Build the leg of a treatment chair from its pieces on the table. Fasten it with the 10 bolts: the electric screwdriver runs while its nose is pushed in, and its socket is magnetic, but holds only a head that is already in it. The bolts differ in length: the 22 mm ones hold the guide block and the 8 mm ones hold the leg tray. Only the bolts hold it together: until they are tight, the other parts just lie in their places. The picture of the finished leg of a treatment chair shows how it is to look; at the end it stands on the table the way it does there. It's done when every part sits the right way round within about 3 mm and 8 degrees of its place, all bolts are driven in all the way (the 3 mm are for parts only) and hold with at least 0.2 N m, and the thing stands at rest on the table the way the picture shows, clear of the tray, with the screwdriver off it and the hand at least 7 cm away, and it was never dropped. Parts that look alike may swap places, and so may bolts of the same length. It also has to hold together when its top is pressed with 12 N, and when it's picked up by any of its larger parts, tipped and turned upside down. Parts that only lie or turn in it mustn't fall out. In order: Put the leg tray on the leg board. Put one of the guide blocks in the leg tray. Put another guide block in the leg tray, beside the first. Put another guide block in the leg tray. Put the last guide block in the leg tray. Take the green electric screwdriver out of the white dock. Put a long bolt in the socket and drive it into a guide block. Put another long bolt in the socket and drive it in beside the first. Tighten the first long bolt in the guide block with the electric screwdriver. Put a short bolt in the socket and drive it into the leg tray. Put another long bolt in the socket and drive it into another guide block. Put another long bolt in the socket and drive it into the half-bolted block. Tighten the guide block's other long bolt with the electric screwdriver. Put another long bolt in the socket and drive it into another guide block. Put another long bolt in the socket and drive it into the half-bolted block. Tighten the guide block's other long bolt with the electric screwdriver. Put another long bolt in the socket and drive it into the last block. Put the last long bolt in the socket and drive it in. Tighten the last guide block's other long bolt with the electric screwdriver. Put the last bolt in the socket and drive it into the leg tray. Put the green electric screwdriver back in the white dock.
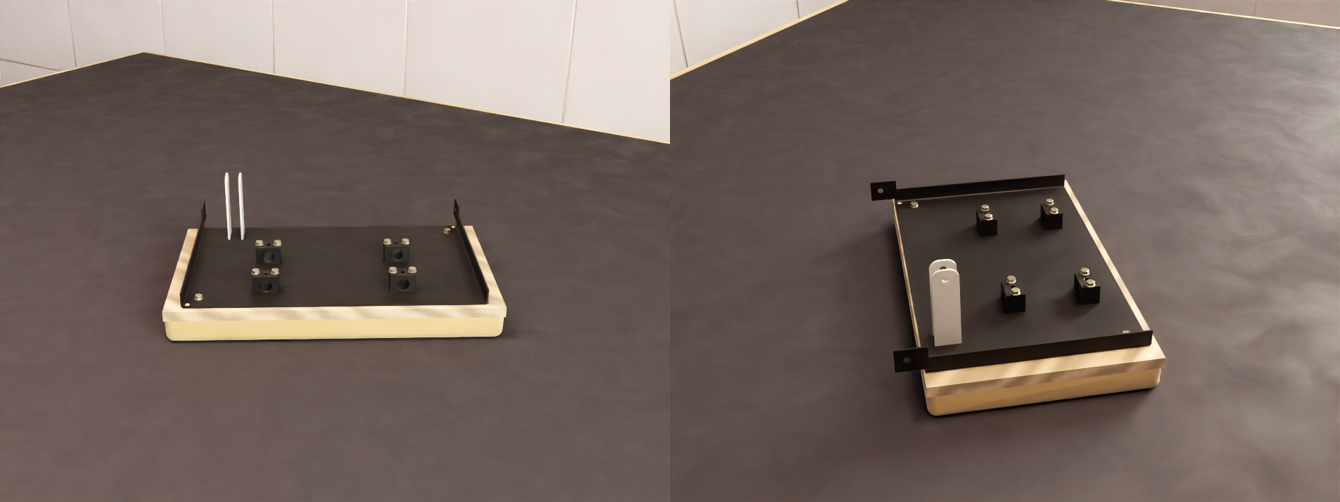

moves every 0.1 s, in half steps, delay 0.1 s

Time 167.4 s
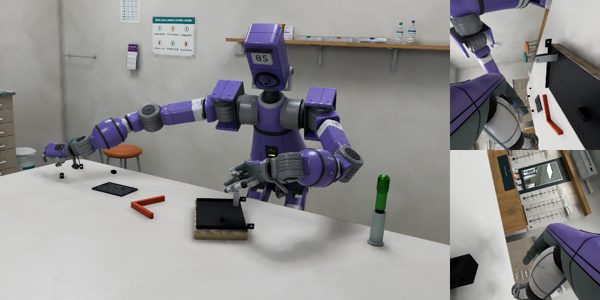C513 R320630712460567563409461484020t515523624i515571626m506544574r490540566e426577710 L508605577413549501504508400021t515479625i516428626m506457574r490460566e600590601

R507460493475520496500t501511498i502489498
R512452490462530494500i501491498m500500497r500500497
R516456485453538496500t500495501i499505501m500500502r500500502
R519464483447542499500i498509502
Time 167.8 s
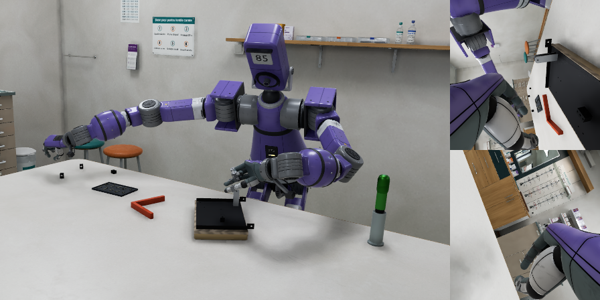C513 R322621709473582550408463512006t516532623i516562623m506543571r490540563e426572711 L508605577413549501504508400021t515479625i516428626m506457574r490460566e600590601

R523476480445544501500
R525484480444544505500m500500501
R525492481447544511500m500500501
R527496481448544515500
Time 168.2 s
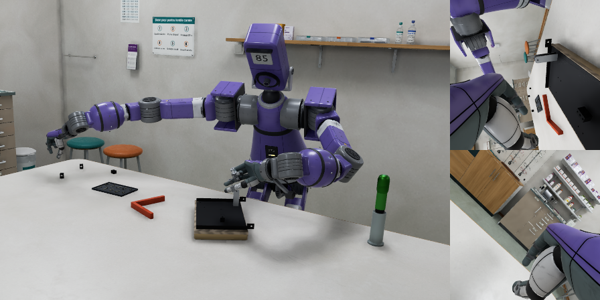C513 R327618704481596522419472552016t515525624i515569625m507544574r490540566e425569712 L508605577413549501504508400021t515479625i516428626m506457574r490460566e600590601

R531504479448544519500
R531510479451542523500
R531518479454542526500
R531524479454544530500
